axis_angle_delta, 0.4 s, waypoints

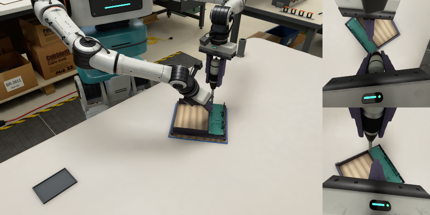R 468 226 55, -12 61 -78, 96 26 6, 0. L 423 271 141, 1 0 -100, -89 -45 -1, 37. Base. Camera 1157 -319 718, -71 35 -61, 45 89 -1

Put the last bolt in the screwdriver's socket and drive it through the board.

right position: 0.0 0.0 -0.8; rotation: 0.62 0.70 -0.36 0.5
left position: 0.1 0.1 -0.5; rotation: -0.87 0.34 -0.36 0.3; gripper: 2.0
base: 0.0 0.0 0.0
